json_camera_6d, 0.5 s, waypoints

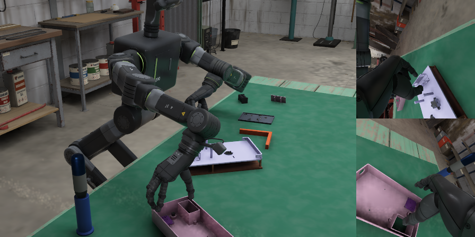R -12 221 1156, 2 93 37, -87 20 -46, 91, tips 15 -7 124, 20 97 127, 4 101 125, -13 102 122, -28 100 105. L 69 16 1585, 8 98 -16, 98 -5 17, 14, tips 15 -26 124, 15 -67 125, 6 -43 74, -10 -40 66, -21 -40 60. Base. Camera 719, -1 -93 -37
{"right": {"position": [-0.012, 0.221, 1.156], "rotation": [0.499, 0.314, -0.808, -0.867, 0.197, -0.459], "gripper": 0.091, "thumb": [0.015, -0.007, 0.124], "index": [0.020, 0.097, 0.127], "middle": [0.004, 0.101, 0.125], "ring": [-0.013, 0.102, 0.122], "little": [-0.028, 0.100, 0.105]}, "left": {"position": [0.069, 0.016, 1.585], "rotation": [-0.155, 0.170, 0.973, 0.985, -0.054, 0.167], "gripper": 0.014, "thumb": [0.015, -0.026, 0.124], "index": [0.015, -0.067, 0.125], "middle": [0.006, -0.043, 0.074], "ring": [-0.010, -0.040, 0.066], "little": [-0.021, -0.040, 0.060]}, "base": [0.000, 0.000, 0.000]}

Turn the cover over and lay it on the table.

{"right": {"position": [-0.010, 0.264, 1.178], "rotation": [0.492, 0.314, -0.812, -0.871, 0.187, -0.455], "gripper": 0.091, "thumb": [0.015, -0.007, 0.124], "index": [0.021, 0.101, 0.125], "middle": [0.004, 0.101, 0.125], "ring": [-0.013, 0.102, 0.122], "little": [-0.029, 0.101, 0.104]}, "left": {"position": [0.069, 0.016, 1.585], "rotation": [-0.156, 0.170, 0.973, 0.985, -0.053, 0.167], "gripper": 0.014, "thumb": [0.015, -0.026, 0.124], "index": [0.015, -0.067, 0.125], "middle": [0.006, -0.043, 0.074], "ring": [-0.010, -0.040, 0.066], "little": [-0.021, -0.040, 0.060]}, "base": [0.000, 0.000, 0.000]}
